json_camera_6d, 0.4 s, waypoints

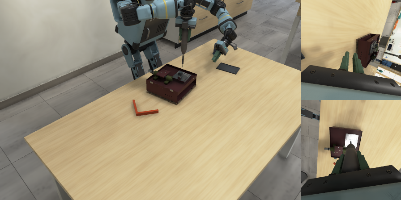R 199 -357 1509, 1 78 62, 96 16 -22, 36. L 437 -276 1785, -54 84 -5, -55 -39 -74, 13. Base. Camera 1768, 0 -78 -62
{"right": {"position": [0.199, -0.357, 1.509], "rotation": [0.271, -0.599, 0.754, 0.963, 0.163, -0.217], "gripper": 0.036}, "left": {"position": [0.437, -0.276, 1.785], "rotation": [0.643, 0.371, -0.670, -0.546, -0.391, -0.741], "gripper": 0.013}, "base": [0.000, 0.000, 0.000]}

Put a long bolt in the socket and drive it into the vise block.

{"right": {"position": [0.198, -0.351, 1.510], "rotation": [0.271, -0.597, 0.755, 0.963, 0.163, -0.216], "gripper": 0.000}, "left": {"position": [0.489, -0.264, 1.800], "rotation": [0.906, 0.408, -0.113, -0.180, 0.130, -0.975], "gripper": 0.013}, "base": [0.000, 0.000, 0.000]}
